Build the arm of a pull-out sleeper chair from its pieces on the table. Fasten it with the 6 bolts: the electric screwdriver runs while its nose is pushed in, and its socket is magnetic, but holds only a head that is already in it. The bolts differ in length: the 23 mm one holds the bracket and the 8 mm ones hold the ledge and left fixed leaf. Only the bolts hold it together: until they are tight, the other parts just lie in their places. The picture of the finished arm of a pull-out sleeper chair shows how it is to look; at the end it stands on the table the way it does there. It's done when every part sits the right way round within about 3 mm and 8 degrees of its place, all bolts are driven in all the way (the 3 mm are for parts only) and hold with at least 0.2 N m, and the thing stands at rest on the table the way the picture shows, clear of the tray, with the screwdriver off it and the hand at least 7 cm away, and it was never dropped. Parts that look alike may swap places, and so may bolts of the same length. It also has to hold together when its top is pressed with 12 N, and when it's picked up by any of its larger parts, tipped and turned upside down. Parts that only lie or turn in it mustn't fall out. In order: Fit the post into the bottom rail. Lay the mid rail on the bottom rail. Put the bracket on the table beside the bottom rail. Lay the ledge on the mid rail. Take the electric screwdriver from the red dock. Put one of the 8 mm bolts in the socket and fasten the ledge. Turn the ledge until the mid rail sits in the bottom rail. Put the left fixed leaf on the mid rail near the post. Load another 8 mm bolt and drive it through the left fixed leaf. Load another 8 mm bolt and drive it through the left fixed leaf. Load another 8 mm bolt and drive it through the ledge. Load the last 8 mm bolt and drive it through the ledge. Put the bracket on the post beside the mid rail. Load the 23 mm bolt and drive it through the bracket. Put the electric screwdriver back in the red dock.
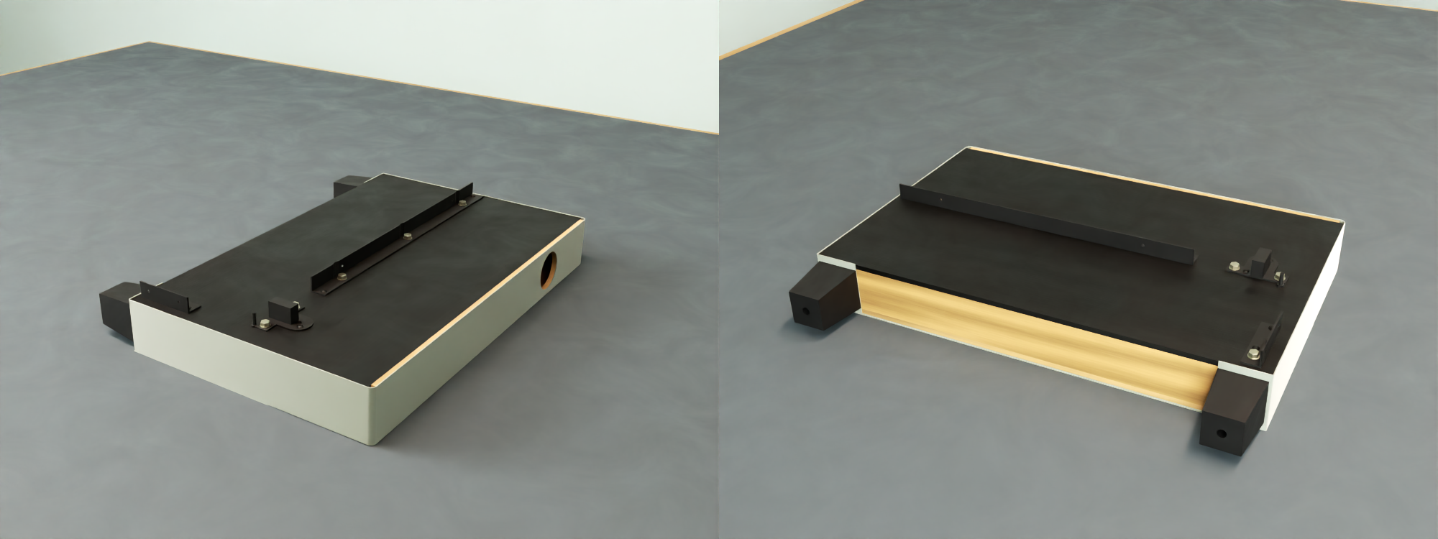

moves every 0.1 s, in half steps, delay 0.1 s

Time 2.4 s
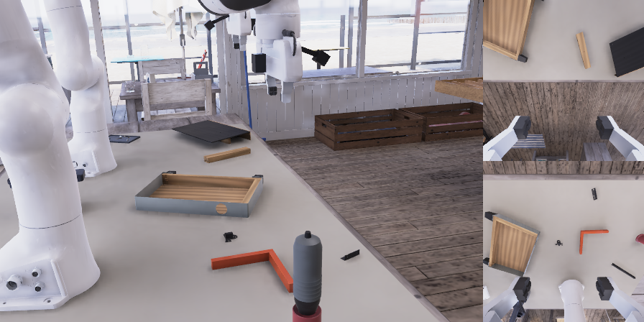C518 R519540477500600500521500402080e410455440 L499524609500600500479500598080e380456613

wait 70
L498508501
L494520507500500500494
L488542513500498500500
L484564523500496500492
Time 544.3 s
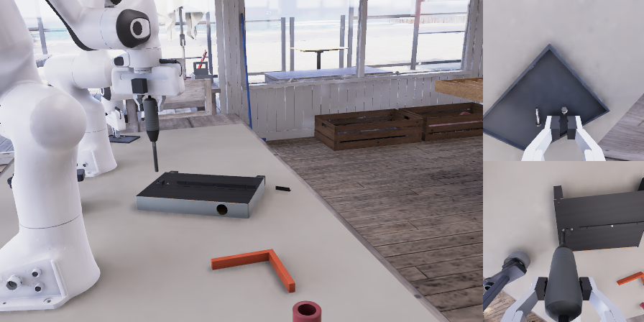C518 R438558543501600503594500466037e397456442 L362618716500600500450500586008e378472663

hold
L500502500
hold
hold
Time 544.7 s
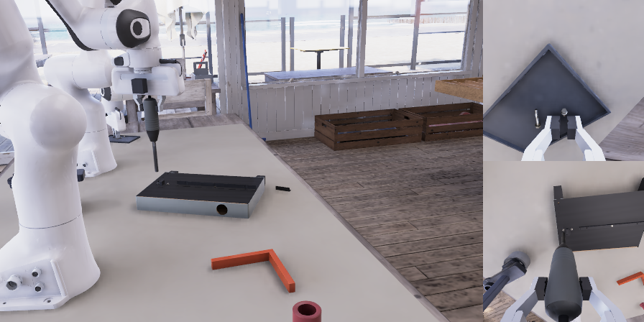C518 R438558543501600503594500466037e397456442 L362619716500600500450500586008e378472663

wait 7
L500502500500500500503
L500502500500500500503
L500500500500500500503
L500498500500500500497
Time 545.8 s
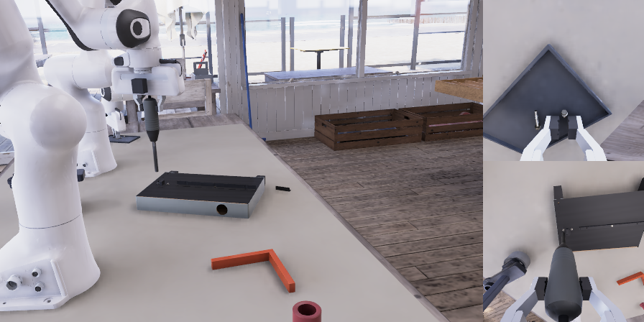C518 R438558543501600503594500466037e397456442 L362620716500600500450500586011e378472664

hold
hold
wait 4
L500500500500500500504
L500500500500500500504
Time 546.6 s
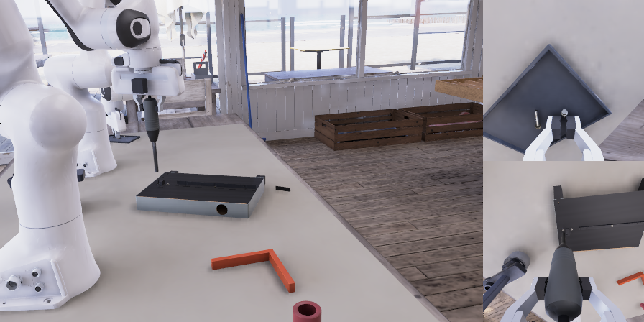C518 R438558543501600503594500466037e397456442 L362619716500600500450500586007e378472664

L500500500500500500497
L500500500500500500497
hold
hold
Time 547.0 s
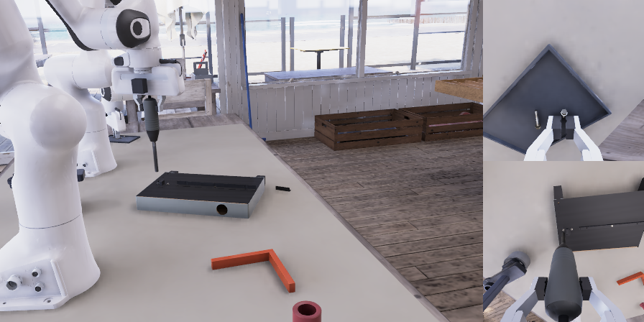C518 R438558543501600503594500466037e397456442 L362619716500600500450500586003e378472664

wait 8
L498500499
L496500499
L496500499
L496500499
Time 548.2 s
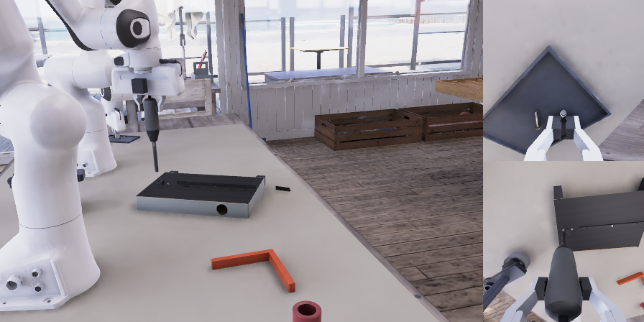C518 R438558543501600503594500466037e397456442 L362619716500600500450500586005e378472664

hold
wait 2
L500500500500500500497
hold
hold
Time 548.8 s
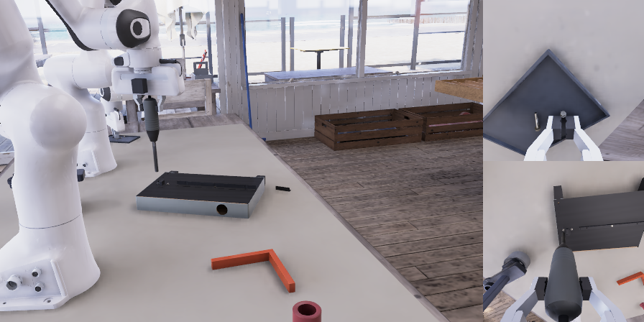C518 R438558543501600503594500466037e397456442 L361619716500600500450500586005e377472664

L500500500500500500506
L500500500500500500506
hold
hold
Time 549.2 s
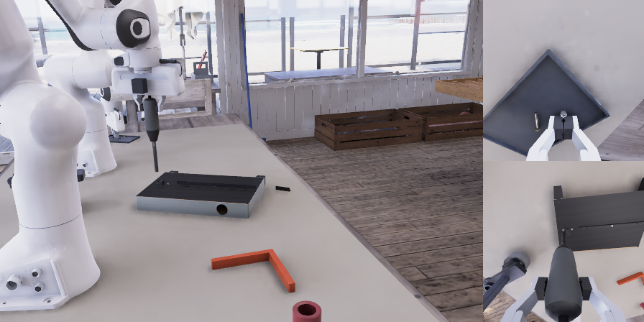C518 R438558543501600503594500466037e397456442 L361619716500600500450500586002e377472664

hold
hold
hold
hold
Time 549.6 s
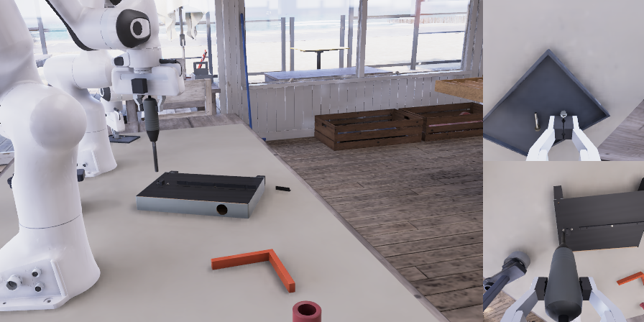C518 R438558543501600503594500466037e397456442 L361619716500600500450500586002e377472664

hold
hold
hold
hold
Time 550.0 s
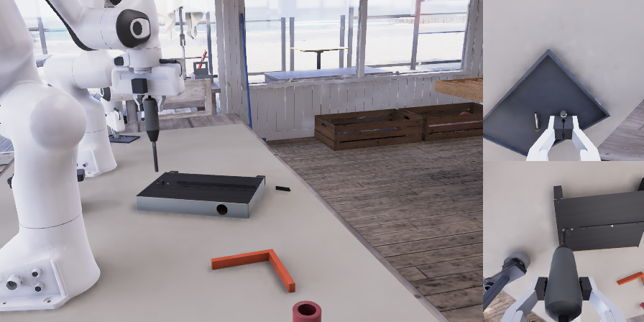C518 R438558543501600503594500466037e397456442 L361619716500600500450500586002e377472664

hold
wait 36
L500498500
L500490500
L502480499
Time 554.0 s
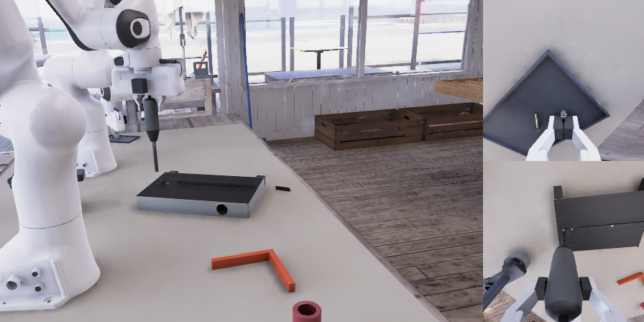C518 R438558543501600503594500466037e397456442 L361619716500600500450500586002e377472664

L507466498498500501500
L522462496495498503500
L552472491492496506500
L579486482487494511500
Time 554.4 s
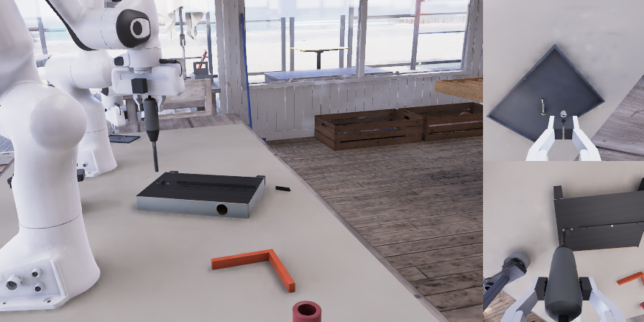C518 R438558543501600503594500466037e397456442 L363613715499600499449501586002e379468657

L596490480484492512500
L601492479484492512500
L601492479482492512500
L600492475482492512500
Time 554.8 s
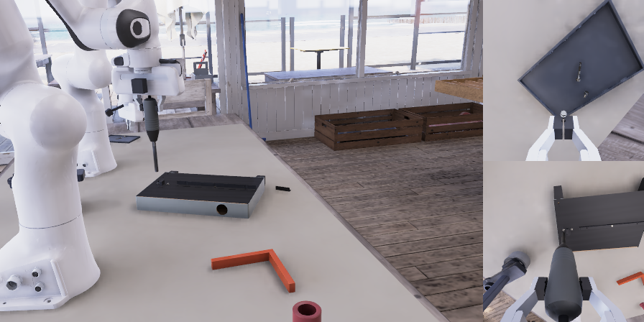C518 R438558543501600503594500466037e397456442 L382611711492599489444505582002e389466651

L598490473485492510500
L596490468485492510500e538504481
L592490465483492510500
L591492460482492512500
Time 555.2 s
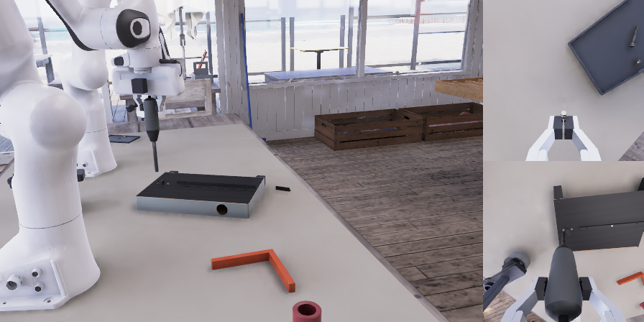C518 R438558543501600503594500466037e397456442 L402609705484596477438509578002e397467647

L589492455482492512500
L586490449483492510500
L583490444483492510500
L581492437482492512500
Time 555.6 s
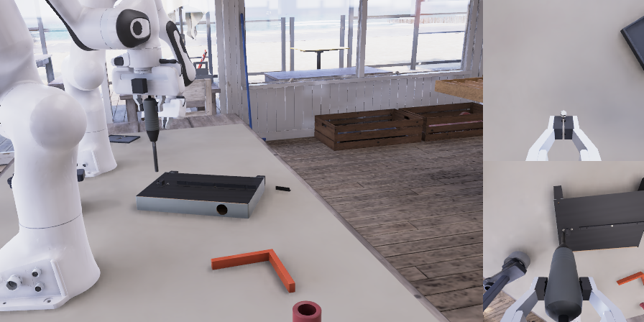C518 R438558543501600503594500466037e397456442 L419607698478591466433512573002e404468644

L580492432482492512500
L574492431483490510500
L572492426483490510500
L566492423483492510500
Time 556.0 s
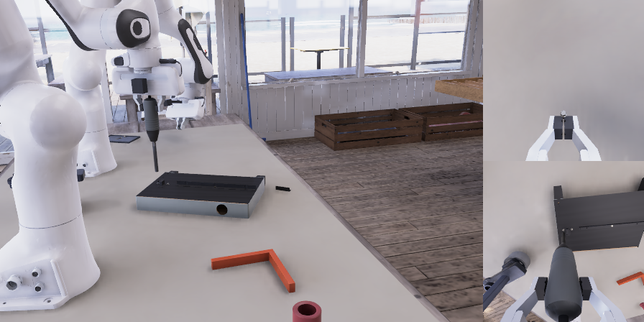C518 R438558543501600503594500466037e397456442 L438605682473584452426514566002e409470641

L561490421482492512500
L555490417482490512500
L552492415483490510500
L548490413483490510500
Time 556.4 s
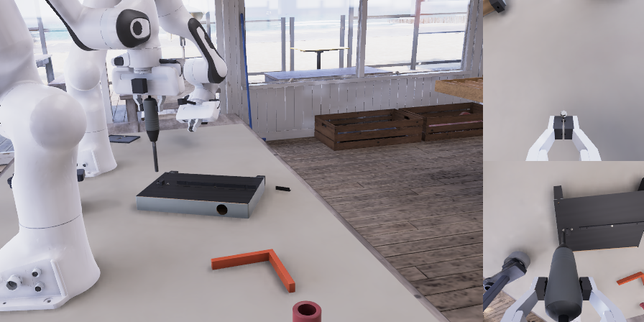C518 R438558543501600503594500466037e397456442 L451603665469575441421515560002e414472639

L543490410482490512500
L537490407482492512500
L532492403481492509500
L526492401481490509500
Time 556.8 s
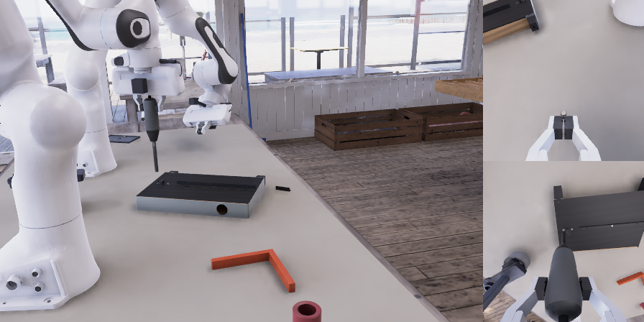C518 R438558543501600503594500466037e397456442 L459601648468566432417514553002e418474636

L523492400483490510500
L519492397482490512500
L513492398482490512500
L506492400483490510500
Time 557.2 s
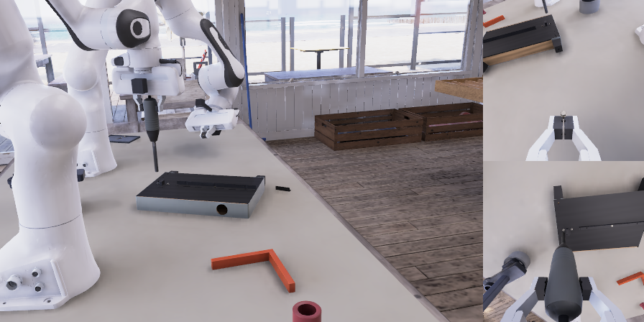C518 R438558543501600503594500466037e397456442 L466599624467552421412513545002e420475632

L502492401483490510500
L495490401484490512500
L489490404484488512500
R503494503 L483490402483488510500
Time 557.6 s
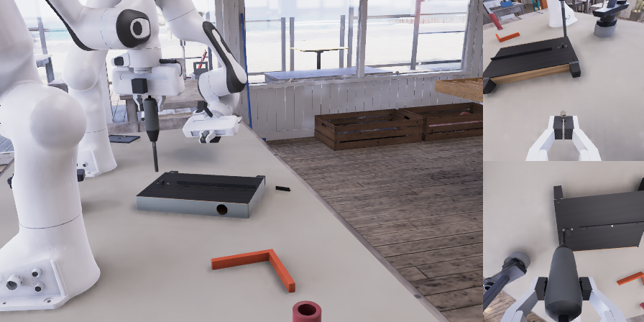C518 R438558543500600503594500466037e397456442 L466597603468540414408510538002e422475628

R510486509500502500500 L476490403483490510500
R520472518500506500500 L473490402483490510500
R535452532500508500500 L471490401484490512500
R547438542500510500500 L470492403484490512500
